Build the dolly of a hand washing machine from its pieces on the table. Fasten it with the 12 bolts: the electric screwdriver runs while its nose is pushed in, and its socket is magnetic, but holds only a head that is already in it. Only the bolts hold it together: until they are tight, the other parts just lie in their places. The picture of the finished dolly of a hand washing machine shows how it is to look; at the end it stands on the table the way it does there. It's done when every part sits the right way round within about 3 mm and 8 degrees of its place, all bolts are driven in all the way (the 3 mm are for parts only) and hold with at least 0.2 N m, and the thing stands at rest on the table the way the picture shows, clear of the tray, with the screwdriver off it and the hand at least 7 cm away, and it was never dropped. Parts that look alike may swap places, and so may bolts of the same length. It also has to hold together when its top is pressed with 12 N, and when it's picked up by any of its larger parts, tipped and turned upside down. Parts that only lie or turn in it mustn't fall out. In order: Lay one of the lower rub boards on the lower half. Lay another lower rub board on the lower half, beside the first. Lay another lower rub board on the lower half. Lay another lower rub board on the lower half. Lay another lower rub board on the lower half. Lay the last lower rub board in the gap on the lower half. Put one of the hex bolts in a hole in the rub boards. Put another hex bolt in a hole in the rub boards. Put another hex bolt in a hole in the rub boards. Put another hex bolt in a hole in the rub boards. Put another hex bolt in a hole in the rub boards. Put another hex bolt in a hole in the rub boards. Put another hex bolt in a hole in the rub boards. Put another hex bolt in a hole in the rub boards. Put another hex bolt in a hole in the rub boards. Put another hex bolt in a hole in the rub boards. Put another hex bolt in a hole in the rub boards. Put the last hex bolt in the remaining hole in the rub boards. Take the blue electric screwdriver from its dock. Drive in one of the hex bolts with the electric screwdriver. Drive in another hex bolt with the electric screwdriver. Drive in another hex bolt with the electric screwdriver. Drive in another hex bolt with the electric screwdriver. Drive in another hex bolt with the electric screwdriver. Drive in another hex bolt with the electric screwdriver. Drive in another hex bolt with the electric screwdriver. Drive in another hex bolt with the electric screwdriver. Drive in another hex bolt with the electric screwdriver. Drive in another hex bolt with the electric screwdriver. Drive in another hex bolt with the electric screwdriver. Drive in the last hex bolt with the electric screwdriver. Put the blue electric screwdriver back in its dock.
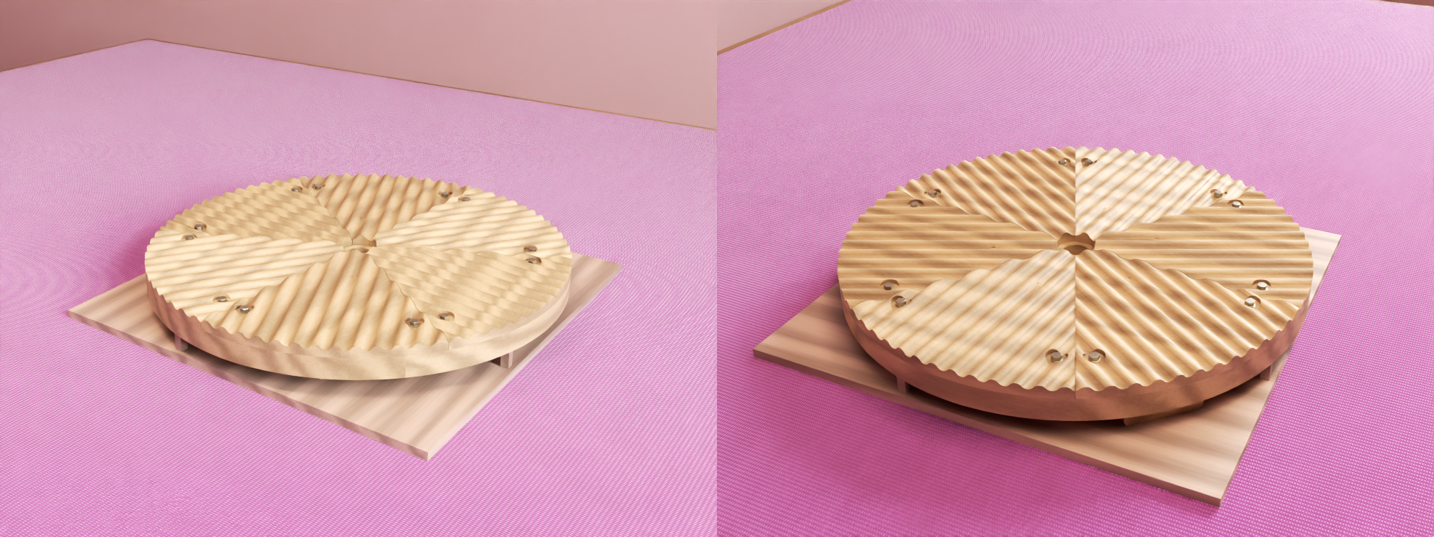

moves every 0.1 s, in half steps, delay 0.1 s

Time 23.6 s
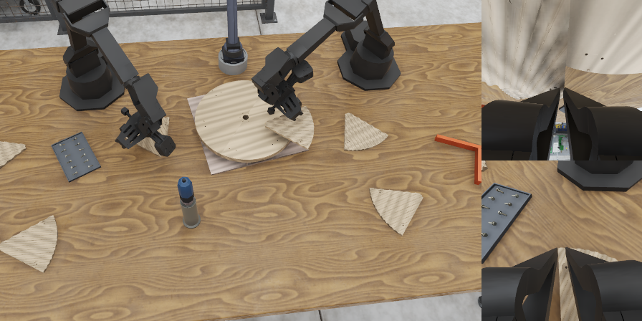C557 R421741429450576540559496581009 L545734450554580525465494593003

L459502520493532503500
L472498508
hold
hold
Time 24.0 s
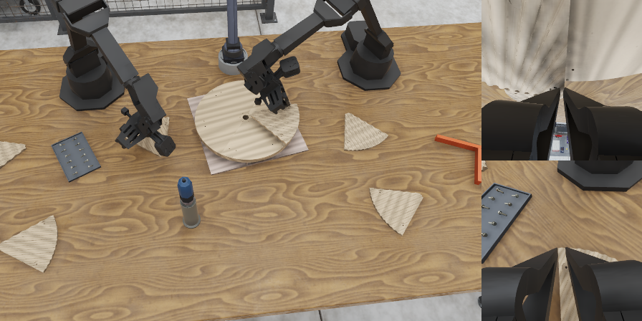C557 R421741429450576540559496581009 L540736453557580517478496597003

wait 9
L495496497497502503500
L497502497496504501500
L495508497496506501500
L494512499496508499500
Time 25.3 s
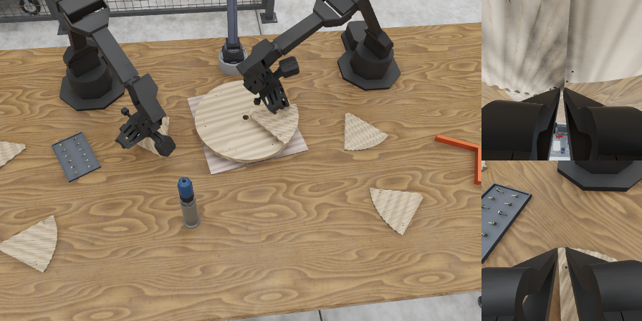C557 R421741429450576540559496581009 L540736453557581515478497598003

L494512499496506499500
L496510499
hold
L498502500
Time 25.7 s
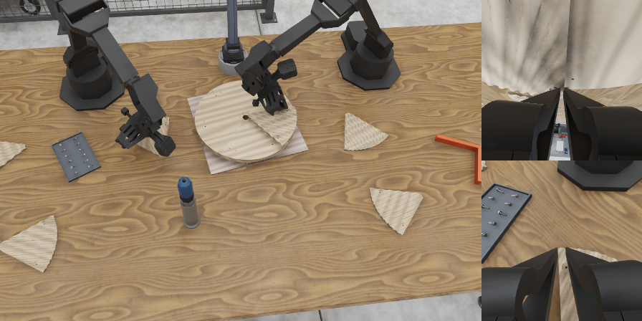C557 R421741429450576540559496581009 L539739453558581513481498598003

hold
L498498502
L498498502
L498500502
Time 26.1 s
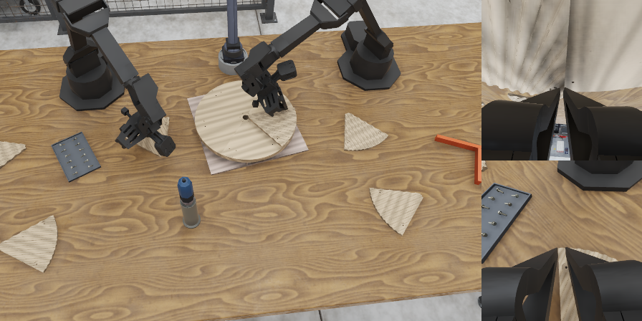C557 R421741429450576540559496581009 L539739453558580513481498598003

L498502502
hold
L498500500
L498500500
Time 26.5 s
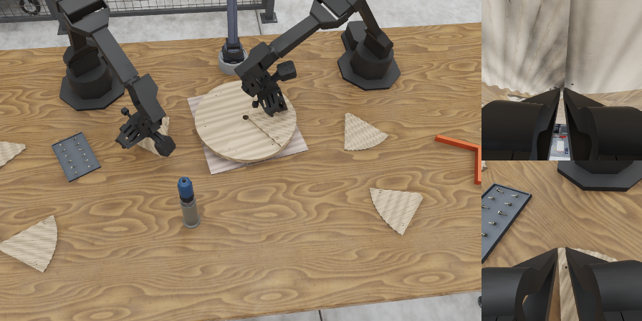C557 R421741429450576540559496581009 L539740453558580513481498598003

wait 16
L496494499
L495484497499500504500
L493476496
L491468494497500505500
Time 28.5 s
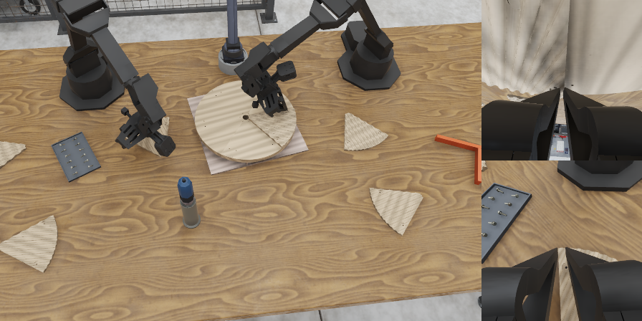C557 R421741429450576540559496581009 L539740453558580513481498598003

L490464492
hold
L493474492497500505500
L497490495498500502500
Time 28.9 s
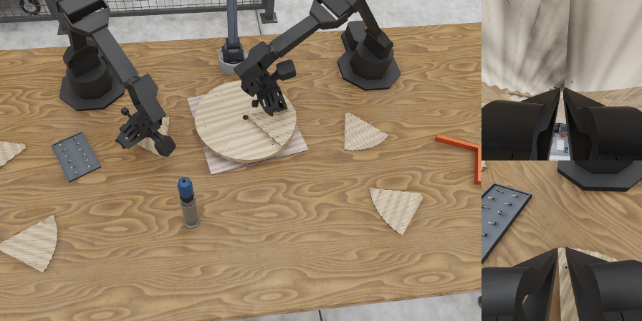C557 R421741429450576540559496581009 L539739453559580513481498598003

L500500498
L500504498500498500500
L500506498
L500504498
L501500496
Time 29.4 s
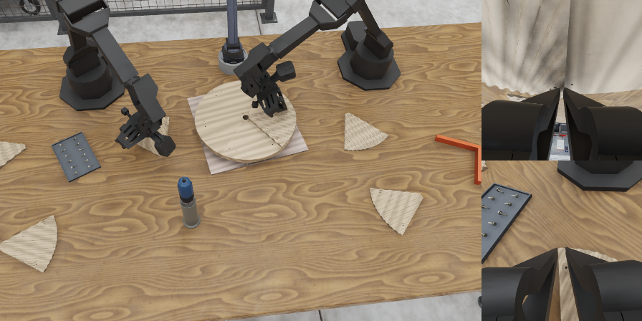C557 R421741429450576540559496581009 L539740453559580513481498598003

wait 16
L499494496
L495486493
L493484492
L493480492
L495482493498500502500
L497486493
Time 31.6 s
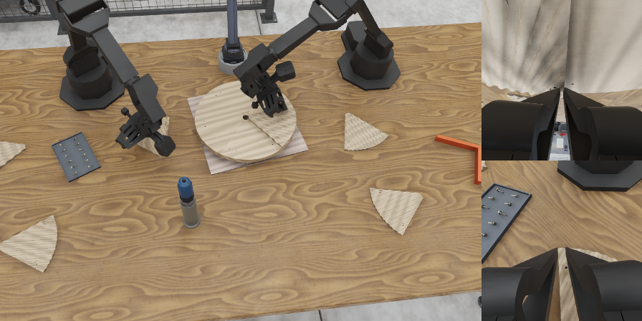C557 R421741429450576540559496581009 L539740453560579514481497598003

L499492496498500502500
L501496496500500500500
L502500498
L502502498
L502502498
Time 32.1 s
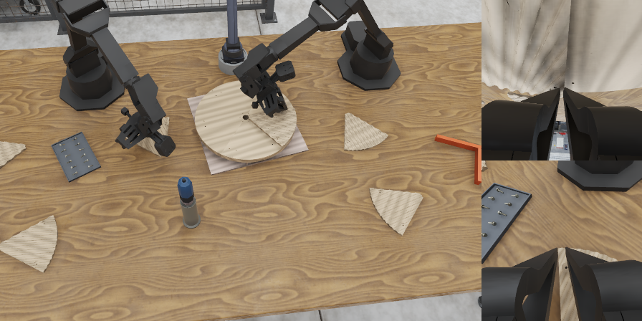C557 R421741429450576540559496581009 L539740453560579514481497598003

hold
hold
hold
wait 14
L500498498498498502514
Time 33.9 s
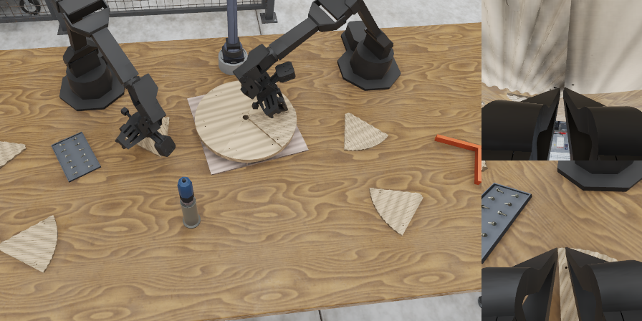C557 R421741429450576540559496581009 L540741453560579514481497598003

L500498498498498502505
hold
hold
L500496498
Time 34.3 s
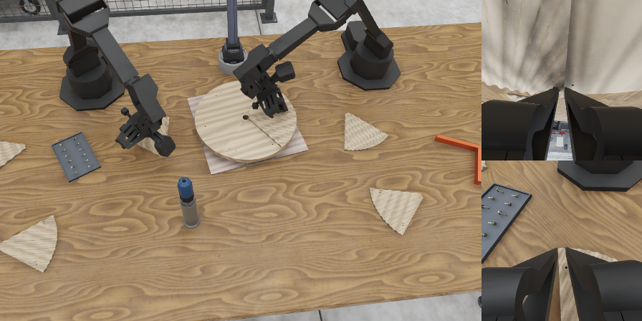C557 R421741429450576540559496581009 L540741453560579514481498598006

L497482495499500504500
L491466492496500507500
L492452490496500509500
L490440490
L490434492
L490436492
L491448492
